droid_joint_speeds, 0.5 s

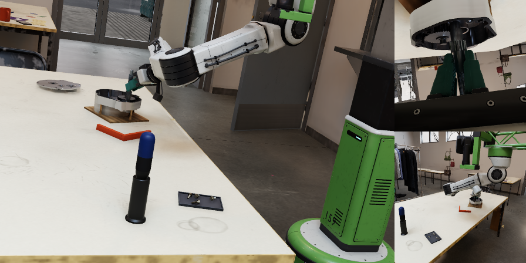R joints -19 67 100 117 -23 -53 -55, 685 -405 129, 42 -71 -57, 86 51 0, 16. Torso joints 416. Base. Camera 1086 1523 553, -32 -91 -27, -94 28 17

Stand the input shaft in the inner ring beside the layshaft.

[0.00, -0.03, 0.02, -0.03, 0.03, 0.02, 0.01, 1.00, 0.000, 0.000, 0.000, 0.000]
